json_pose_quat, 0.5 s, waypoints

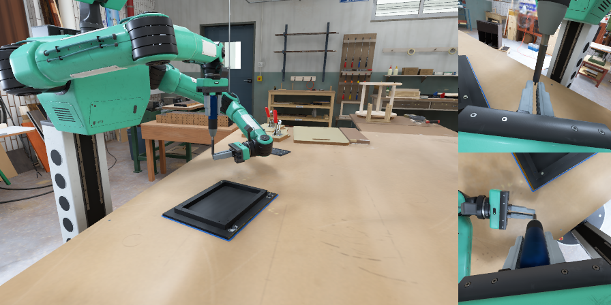R 406 199 256, 0 -1 -100, -42 -91 1, 34. L 412 207 81, -70 -70 -13, -71 71 0, 7. Base. Camera 913 -687 391, -43 86 -28, 90 44 0
{"right": {"position": [0.406, 0.199, 0.256], "rotation": [0.004, 0.976, -0.216, -0.001], "gripper": 0.034}, "left": {"position": [0.412, 0.207, 0.081], "rotation": [0.608, 0.290, -0.695, 0.251], "gripper": 0.007}, "base": [0.000, 0.000, 0.000]}

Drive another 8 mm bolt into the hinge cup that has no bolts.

{"right": {"rotation": [0.001, 0.977, -0.215, 0.001], "gripper": 0.000}, "left": {"position": [0.417, 0.212, 0.083], "rotation": [0.611, 0.289, -0.693, 0.252], "gripper": 0.012}}
